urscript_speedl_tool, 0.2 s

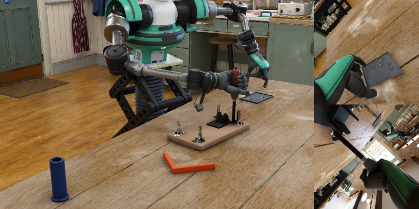R 343 425 1487, 93 5 -35, 34 18 92, 0, tips 35 64 103, 20 37 69, 5 36 69, -9 31 66, -21 29 65. L 464 523 1943, -13 99 11, -78 -17 61, 51, tips 15 -1 124, 15 -92 125, 6 -43 74, -10 -41 66, -21 -39 60. Base. Camera 594, 0 31 95, 100 1 0

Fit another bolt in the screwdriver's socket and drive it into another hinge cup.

speedl(in_tool([0.003, 0.002, 0.000, 0.00, 0.00, 0.00]), a=5) # right
rq_move(255) # right
set_thumb([0.000, 0.000, 0.000]) # right
set_index([0.000, 0.000, 0.000]) # right
set_middle([0.000, 0.000, 0.000]) # right
set_ring([0.000, 0.000, 0.000]) # right
set_little([0.000, 0.000, 0.000]) # right
speedl(in_tool([0.000, 0.000, 0.000, 0.00, 0.00, 0.00]), a=5) # left
rq_move(119) # left
set_thumb([0.000, 0.000, 0.000]) # left
set_index([0.000, 0.000, 0.000]) # left
set_middle([0.000, 0.000, 0.000]) # left
set_ring([0.000, 0.000, 0.000]) # left
set_little([0.000, 0.000, 0.000]) # left
set_base([0.000, 0.000, 0.00])
